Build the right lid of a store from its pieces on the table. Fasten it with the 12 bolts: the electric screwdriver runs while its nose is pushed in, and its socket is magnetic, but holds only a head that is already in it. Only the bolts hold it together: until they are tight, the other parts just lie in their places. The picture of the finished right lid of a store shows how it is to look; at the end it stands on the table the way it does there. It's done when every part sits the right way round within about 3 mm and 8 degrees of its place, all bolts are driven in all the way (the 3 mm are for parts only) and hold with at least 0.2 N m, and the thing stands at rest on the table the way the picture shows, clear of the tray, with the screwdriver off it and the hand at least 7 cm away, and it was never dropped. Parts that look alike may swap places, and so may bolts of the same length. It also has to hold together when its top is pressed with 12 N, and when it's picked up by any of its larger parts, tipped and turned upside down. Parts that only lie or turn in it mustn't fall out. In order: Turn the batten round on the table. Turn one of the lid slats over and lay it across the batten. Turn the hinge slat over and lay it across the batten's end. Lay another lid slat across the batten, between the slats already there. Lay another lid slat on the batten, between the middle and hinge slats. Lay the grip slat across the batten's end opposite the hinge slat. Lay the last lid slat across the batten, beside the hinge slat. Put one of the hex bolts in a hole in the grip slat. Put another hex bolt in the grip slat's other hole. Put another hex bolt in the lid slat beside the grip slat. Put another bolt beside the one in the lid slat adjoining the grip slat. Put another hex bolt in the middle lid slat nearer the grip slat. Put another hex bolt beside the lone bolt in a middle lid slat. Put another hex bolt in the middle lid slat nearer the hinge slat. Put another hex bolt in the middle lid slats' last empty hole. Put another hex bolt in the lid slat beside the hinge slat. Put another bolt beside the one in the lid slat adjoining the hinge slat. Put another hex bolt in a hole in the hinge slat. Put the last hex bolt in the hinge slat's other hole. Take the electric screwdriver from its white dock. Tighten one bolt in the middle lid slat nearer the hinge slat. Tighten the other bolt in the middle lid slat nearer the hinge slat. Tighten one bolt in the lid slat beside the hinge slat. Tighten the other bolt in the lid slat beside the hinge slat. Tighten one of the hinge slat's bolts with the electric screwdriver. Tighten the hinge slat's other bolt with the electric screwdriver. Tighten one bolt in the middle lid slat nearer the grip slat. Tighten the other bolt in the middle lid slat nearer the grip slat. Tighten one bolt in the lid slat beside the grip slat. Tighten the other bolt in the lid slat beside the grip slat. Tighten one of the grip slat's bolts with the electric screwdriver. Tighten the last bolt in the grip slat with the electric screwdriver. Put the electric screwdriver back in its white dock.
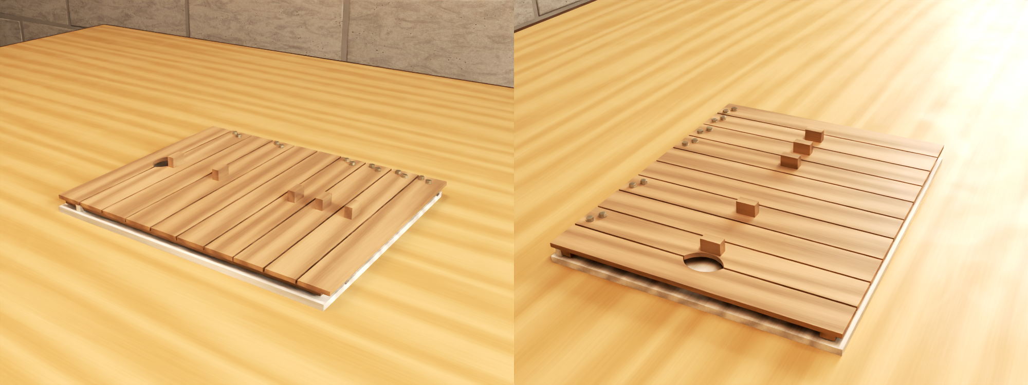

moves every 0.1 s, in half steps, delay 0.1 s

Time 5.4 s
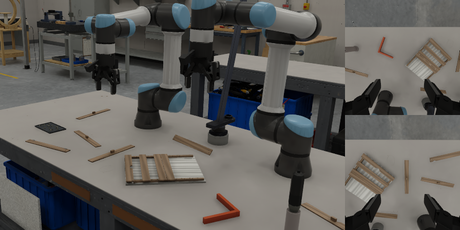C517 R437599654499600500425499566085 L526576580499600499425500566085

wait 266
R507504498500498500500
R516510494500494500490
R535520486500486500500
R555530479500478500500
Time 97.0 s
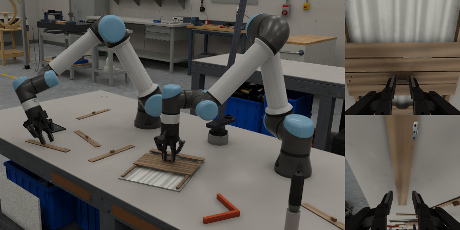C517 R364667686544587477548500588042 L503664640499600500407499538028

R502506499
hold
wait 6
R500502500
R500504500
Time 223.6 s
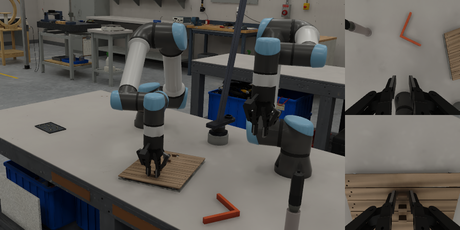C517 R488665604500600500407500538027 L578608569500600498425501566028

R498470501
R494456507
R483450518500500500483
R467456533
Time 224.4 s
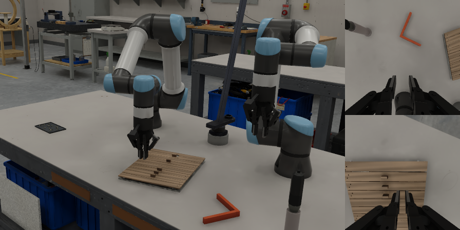C517 R474650617500600500407500537010 L578608569500600498425501566028

R429488566502496501500
R429488568
R429488568500498500500
R429488568500498500500
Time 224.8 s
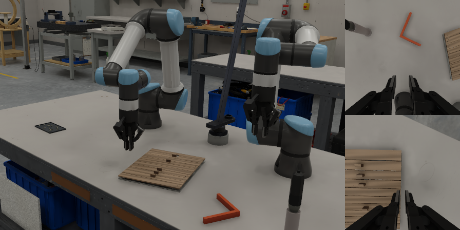C517 R461648630500600500406500535010 L578608569500600498425501566028

R432490565
R431490567502498501500
R432490565
R430492564502498501500
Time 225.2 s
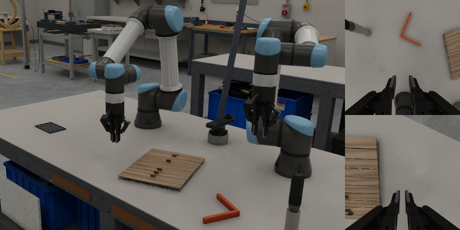C517 R446645645500600499406501534010 L578608569500600498425501566028

R427492566501496502500
R429494566
R429494568502498501500
R429494566502498501500
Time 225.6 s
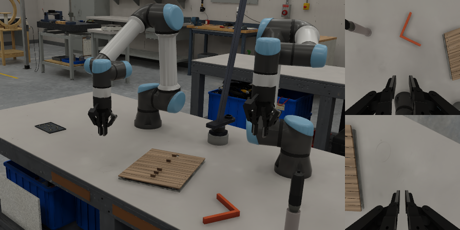C517 R428644662500600500405500532010 L578608569500600498425501566028

R429494568
R428496570502498501500
R429494568
R426496570501498502500
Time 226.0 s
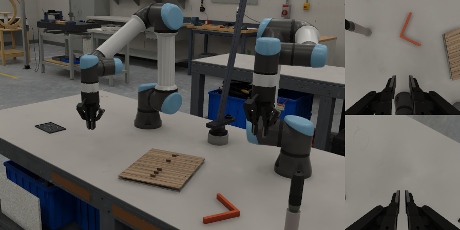C517 R415643675500600500405500530010 L578608569500600498425501566028

R426498570499496502500
R426500570
R427500568502498501500
R426500570
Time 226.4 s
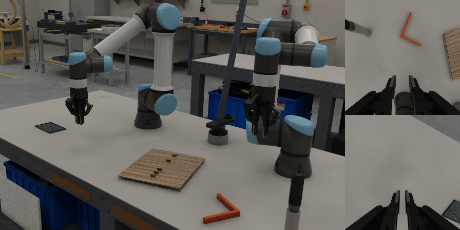C517 R399642690500600499404501528010 L578608569500600498425501566028

R426500570501498502500
R425500567501498502500
R425502567501498502500
R427502568502498501500
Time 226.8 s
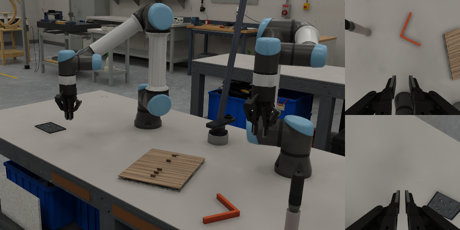C517 R383642706500600500404500527010 L578608569500600498425501566028

R426502570502496501500
R427504568
R427506566501498502500
R427504566
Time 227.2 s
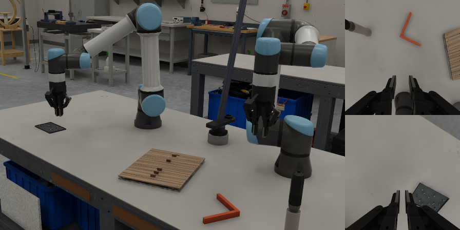C517 R367643721500600500403500525010 L578608569500600498425501566028

R432504565499498502500
R439506561
R450506549502498501500
R464504534
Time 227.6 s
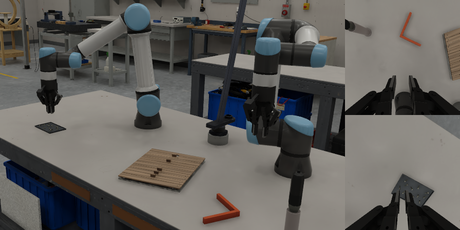C517 R352644736500600500403500523010 L578608569500600498425501566028

R481500518
R492500508
hold
hold
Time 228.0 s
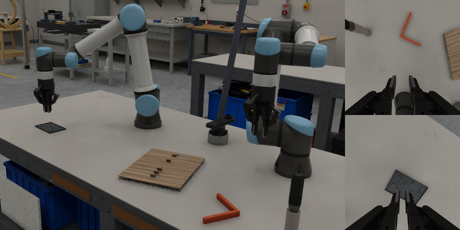C517 R350644738500600501403500523010 L578608569500600498425501566028

hold
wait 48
R499506502498494499500
R499514504498484499500
R497532510496470501500
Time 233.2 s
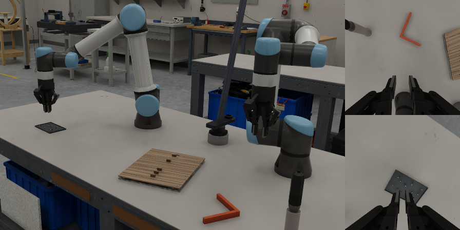C517 R350645738500600500402500521010 L578608569500600498425501566028

R496550514494458500500
R498560514494456500500
R499560512496462501500
R499546510498474501500
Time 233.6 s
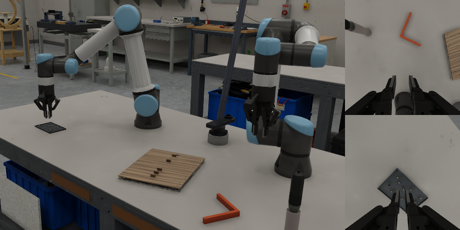C517 R349654741501600497400500494011 L578608569500600498425501566028

R500528506498488501500
R499514502499496502500
hold
hold
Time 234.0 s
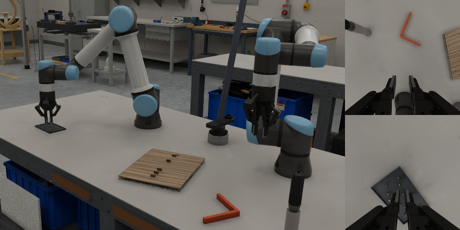C517 R349662742501600495402500481010 L578608569500600498425501566028

R501498498500500500500
hold
hold
hold
